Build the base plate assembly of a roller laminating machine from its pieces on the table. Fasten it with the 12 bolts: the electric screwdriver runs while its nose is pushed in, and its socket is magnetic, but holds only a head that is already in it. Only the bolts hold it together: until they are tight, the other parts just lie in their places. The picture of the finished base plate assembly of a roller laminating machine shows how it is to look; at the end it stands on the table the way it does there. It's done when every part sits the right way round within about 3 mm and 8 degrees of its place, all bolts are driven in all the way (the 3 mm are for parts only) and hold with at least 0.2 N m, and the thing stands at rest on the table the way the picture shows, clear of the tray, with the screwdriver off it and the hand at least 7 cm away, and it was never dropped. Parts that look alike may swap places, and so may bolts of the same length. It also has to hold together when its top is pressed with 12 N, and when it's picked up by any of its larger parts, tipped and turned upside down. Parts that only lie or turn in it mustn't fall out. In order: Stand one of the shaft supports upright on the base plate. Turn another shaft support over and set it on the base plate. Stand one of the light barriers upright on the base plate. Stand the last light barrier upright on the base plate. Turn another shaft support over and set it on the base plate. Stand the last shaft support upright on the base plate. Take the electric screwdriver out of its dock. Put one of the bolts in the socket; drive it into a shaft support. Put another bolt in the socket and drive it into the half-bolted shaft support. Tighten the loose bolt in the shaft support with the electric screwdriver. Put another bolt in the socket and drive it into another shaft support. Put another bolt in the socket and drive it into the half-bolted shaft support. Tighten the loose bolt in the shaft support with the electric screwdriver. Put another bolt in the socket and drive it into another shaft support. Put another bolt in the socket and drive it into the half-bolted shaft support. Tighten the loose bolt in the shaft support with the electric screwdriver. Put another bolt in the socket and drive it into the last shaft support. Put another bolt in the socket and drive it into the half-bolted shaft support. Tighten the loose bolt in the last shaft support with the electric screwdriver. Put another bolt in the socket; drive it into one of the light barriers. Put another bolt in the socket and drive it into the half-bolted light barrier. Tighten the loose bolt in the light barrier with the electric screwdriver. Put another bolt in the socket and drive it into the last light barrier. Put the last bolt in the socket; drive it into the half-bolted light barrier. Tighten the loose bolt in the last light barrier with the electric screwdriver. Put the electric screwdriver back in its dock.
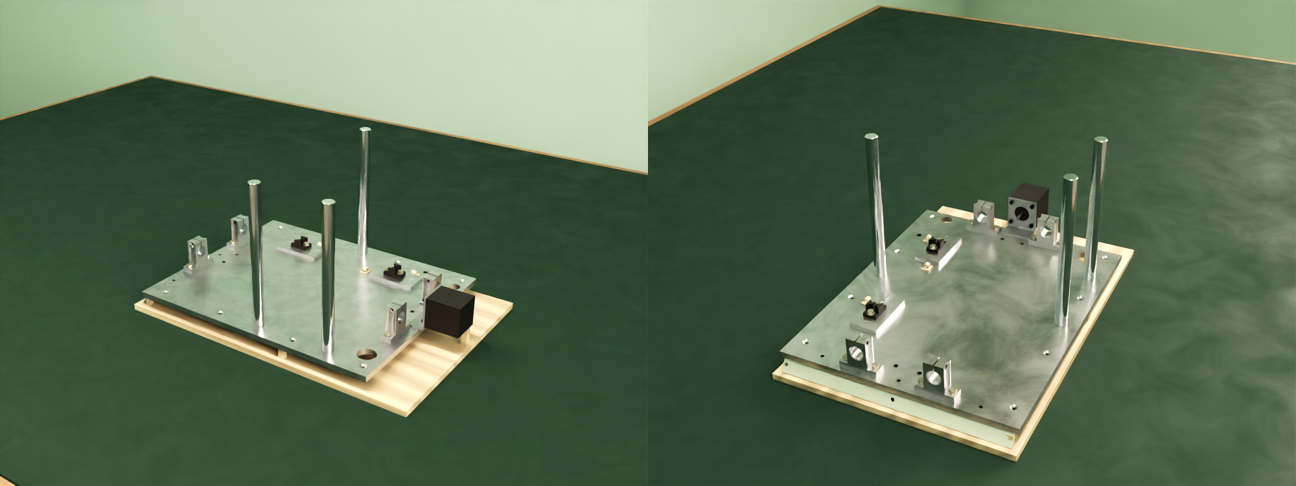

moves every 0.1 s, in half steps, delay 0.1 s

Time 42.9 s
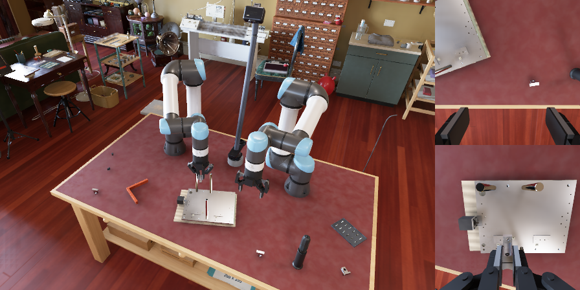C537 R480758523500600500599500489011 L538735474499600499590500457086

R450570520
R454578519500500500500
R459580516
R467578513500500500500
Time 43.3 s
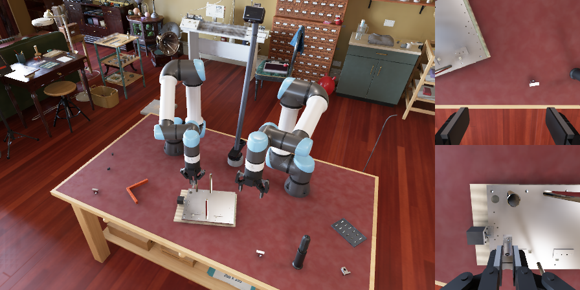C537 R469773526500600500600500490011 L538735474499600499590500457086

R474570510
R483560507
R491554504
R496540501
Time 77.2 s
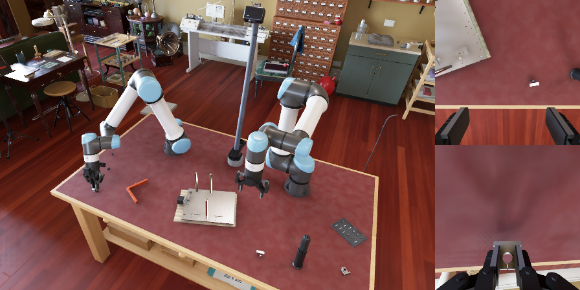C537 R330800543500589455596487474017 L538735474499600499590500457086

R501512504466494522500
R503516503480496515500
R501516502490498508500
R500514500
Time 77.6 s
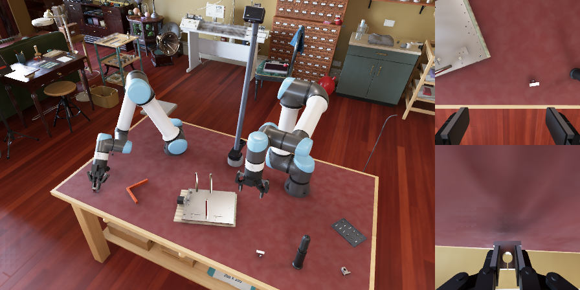C537 R330802545487573433598499480017 L538735474499600499590500457086

hold
R500502500
hold
hold
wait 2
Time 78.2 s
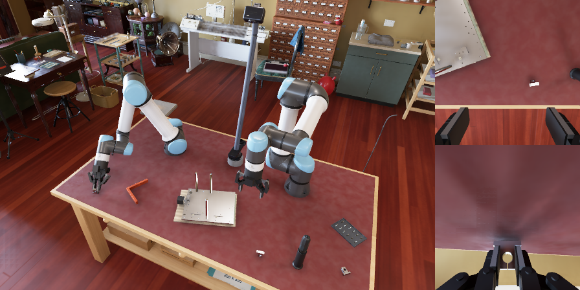C537 R330804545486572432598500480017 L538735474499600499590500457086

R500502500
R500506500
R500510500
R500508500
hold
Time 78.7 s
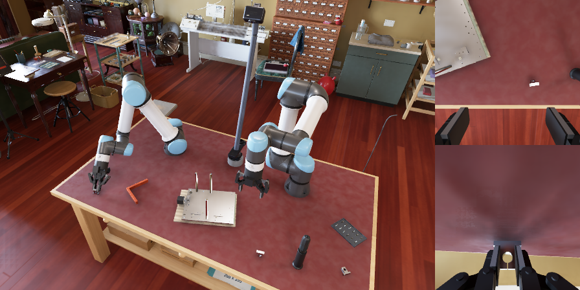C537 R330805545486571431598500480017 L538735474499600499590500457086

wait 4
R500506500500500500515
hold
hold
hold
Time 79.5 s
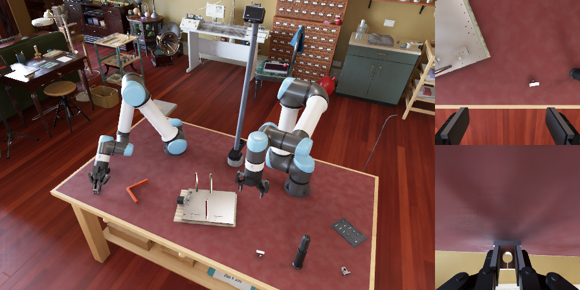C537 R330805545486571431598500480017 L538735474499600499590500457086

hold
hold
hold
hold
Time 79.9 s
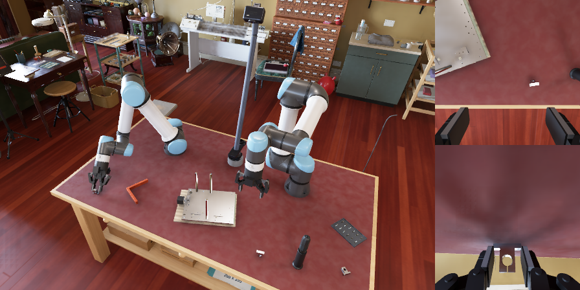C537 R330806545486571431598500480032 L538735474499600499590500457086

hold
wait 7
R500496500
R501492502
R501484504
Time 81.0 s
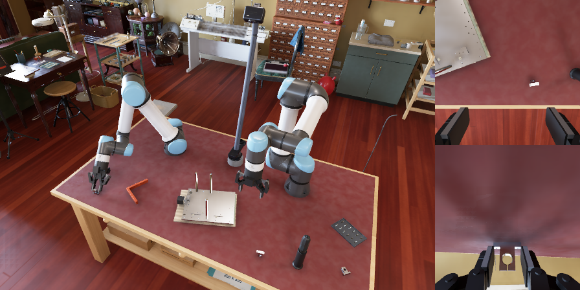C537 R330805545486571431598500480032 L538735474499600499590500457086

R500476506
R501468508
R502464510503498501500
R501464508509492505500
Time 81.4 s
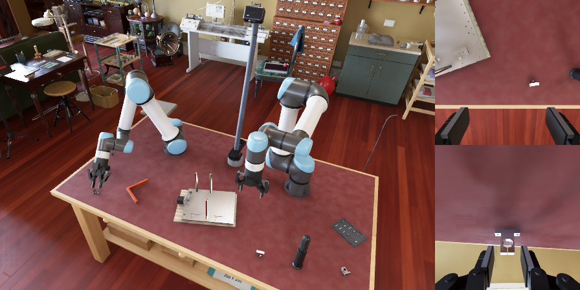C537 R331799546486571431598500480032 L538735474499600499590500457086

R500468504515484509503
R500478500521472515503
R501486497530460520494
R500490494536450524500
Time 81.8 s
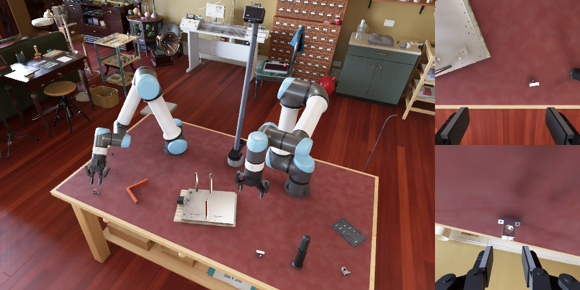C537 R331794547490578439599511498035 L538735474499600499590500457086

R499494492536446524500
R498494490538442524500
R499496492537442522500
R499496492535440518500
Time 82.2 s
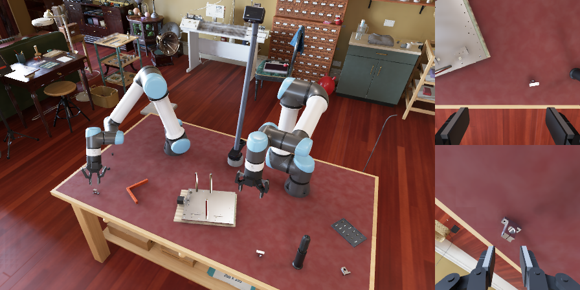C537 R330792545496591459587523543030 L538735474499600499590500457086

R498496490534438514500
R498496490533438513503
R498498490532438509500
R498502490529442508496
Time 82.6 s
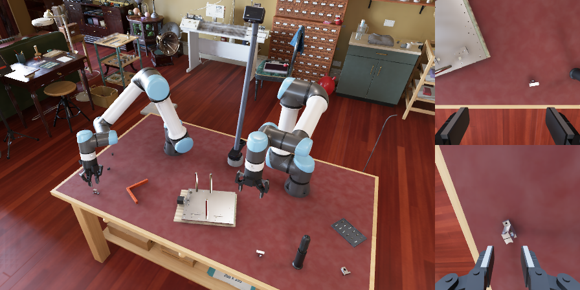C537 R330791543500598483555515583033 L538735474499600499590500457086

R499508492524450505500
R498516494519464503500
R499522496512478502500
R499518498504488500500
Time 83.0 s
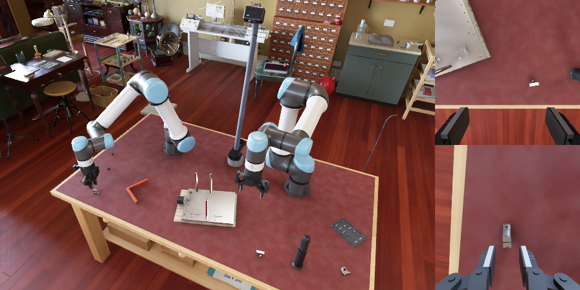C537 R330794541500600499523501597029 L538735474499600499590500457086

R500514500
R500510500
hold
R500500500
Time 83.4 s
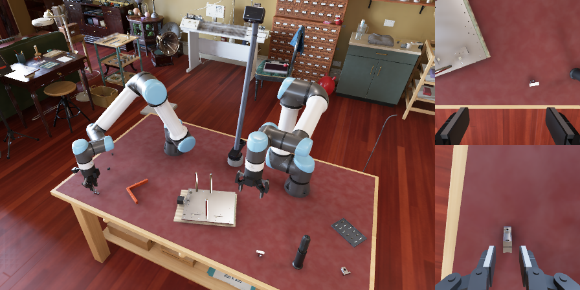C537 R330797541500600500520500598029 L538735474499600499590500457086

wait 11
R500502500
R500506500
R500514500
R500520500501500502500
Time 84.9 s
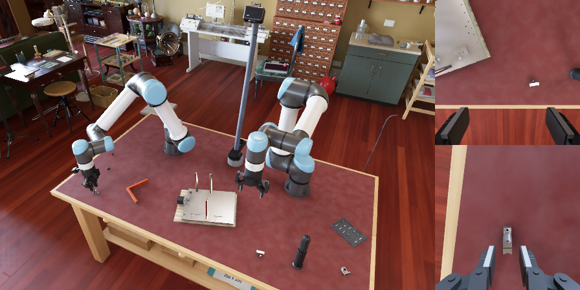C537 R330798541500600500520500598029 L538735474499600499590500457086

R500524500
R500524500
R500520500
R500514500500500500482
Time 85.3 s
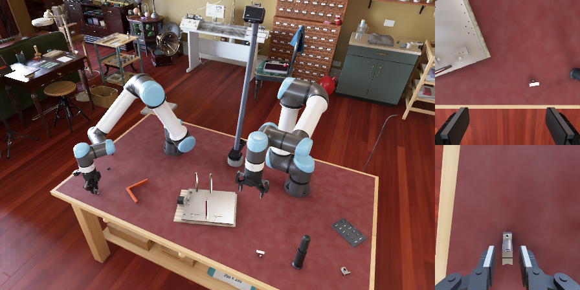C537 R330803541499600501520499598029 L538735474499600499590500457086

hold
R500502500
hold
R500500500500500500494
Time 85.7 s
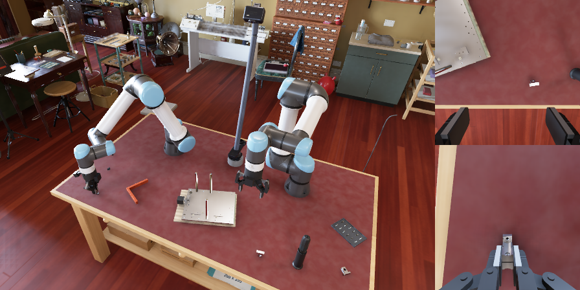C537 R330804541499600501520499598011 L538735474499600499590500457086

R500500500500500500494
R500500500500500500494
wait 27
R500498500
R500494500
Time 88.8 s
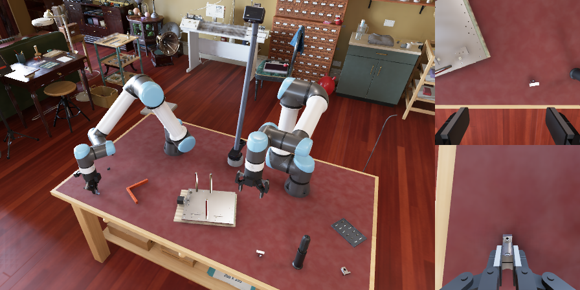C537 R330804541499600501520499598011 L538735474499600499590500457086

R502486499
R504478500500502500500
R513470499500504500500
R529464497500506500500
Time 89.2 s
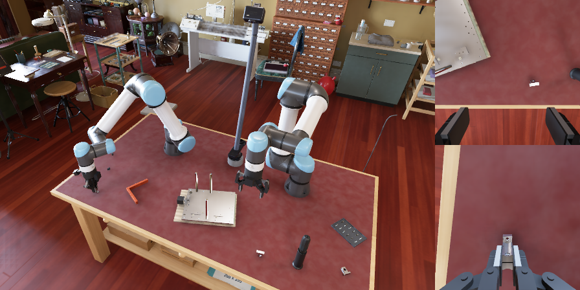C537 R330800541499600501521500598011 L538735474499600499590500457086

R548460496500510500500
R569462494500516500500
R582466490500518500500
R591470491501520497500
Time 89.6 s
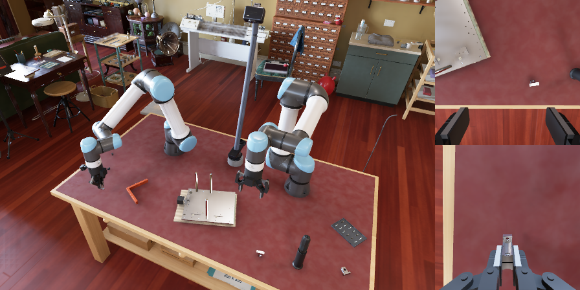C537 R343792540498600500530500595011 L538735474499600499590500457086

R596472492501522497500
R596474492500522500500
R598476491500522500500
R600476490501522497500
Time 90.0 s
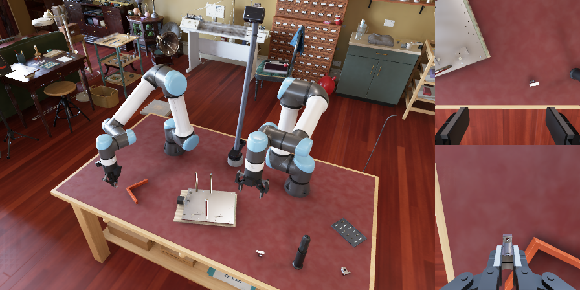C537 R364786538498600500546501589011 L538735474499600499590500457086

R598480491501520497500
R598482491499520498500
R601482489499522498500
R601484489499522498500
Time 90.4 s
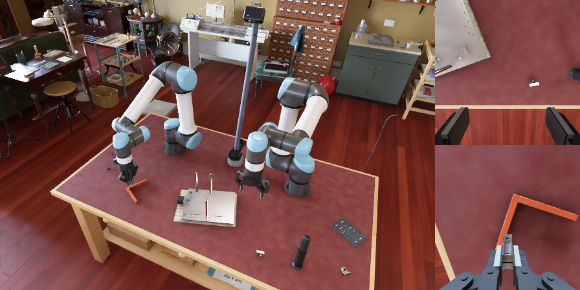C537 R386781536499600500560500580011 L538735474499600499590500457086

R600488490499522498500
R600490492501522497500
R600490490501520497500
R601492489500522500500
